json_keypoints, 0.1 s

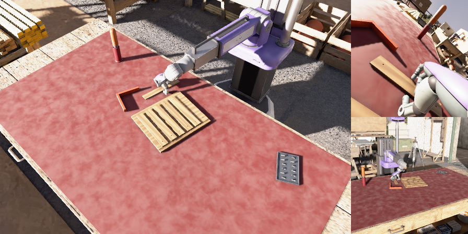R 665 -194 1, 1 3 -100, -23 -97 -3, 24, tips 17 18 106, 17 78 105, 6 36 87, -8 31 78, -18 32 70. Base. Camera 1446 572 1092, -48 -41 -77, -64 77 0
{"arm": {"points": [663.9, -197.3, 120.7, 670.3, -172.5, 1.5, 660.1, -215.0, 0.1], "thumb": [16.6, 18.1, 106.4], "index": [16.6, 77.7, 105.4], "middle": [6.1, 36.0, 86.5], "ring": [-8.4, 31.3, 78.3], "little": [-17.9, 32.1, 70.1]}, "base": [0.0, 0.0, 0.000]}

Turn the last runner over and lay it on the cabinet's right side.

{"arm": {"points": [663.5, -197.9, 119.1, 670.0, -173.0, -0.2, 659.8, -215.7, -1.6], "thumb": [16.5, 18.0, 106.4], "index": [16.6, 77.8, 105.4], "middle": [6.0, 36.1, 86.6], "ring": [-8.6, 30.7, 76.9], "little": [-17.7, 32.2, 70.6]}}
